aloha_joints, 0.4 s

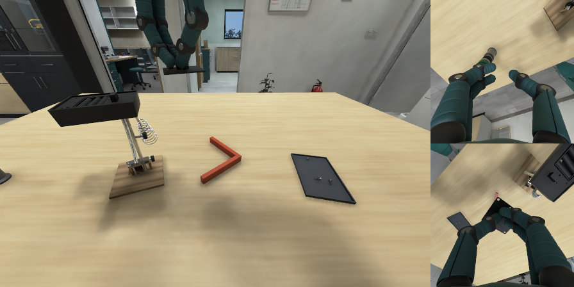R joints 104 26 -67 85 94 -97 23, 436 55 263, 0 0 -100, 53 85 0, 0, tips 0 -9 146, 12 4 145, -12 9 147. L joints 115 99 -107 95 -72 83 -105, 424 481 267, 0 0 -100, -50 -87 0, 22, tips 0 20 145, 12 -19 146, -12 -19 147. Torso joints 471. Base. Head 0 35. Camera 196 0 278, 82 0 -57, 0 -100 0
[2.014, 1.734, -1.867, 1.661, -1.253, 1.443, -1.834, 0.17, 0.000, 0.020, 0.145, 0.012, -0.019, 0.146, -0.012, -0.019, 0.147, 1.818, 0.456, -1.164, 1.487, 1.645, -1.701, 0.410, 0.00, 0.000, -0.009, 0.146, 0.012, 0.004, 0.145, -0.012, 0.009, 0.147, 0.471, 0.000, 0.000, 0.000, 0.001, 0.613]

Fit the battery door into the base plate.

[2.014, 1.734, -1.867, 1.662, -1.253, 1.442, -1.834, 0.17, 0.000, 0.020, 0.145, 0.012, -0.019, 0.146, -0.012, -0.019, 0.147, 1.817, 0.457, -1.164, 1.488, 1.645, -1.701, 0.410, 0.00, 0.000, -0.004, 0.144, 0.012, 0.003, 0.145, -0.012, 0.001, 0.144, 0.471, 0.000, 0.065, 0.002, 0.001, 0.612]
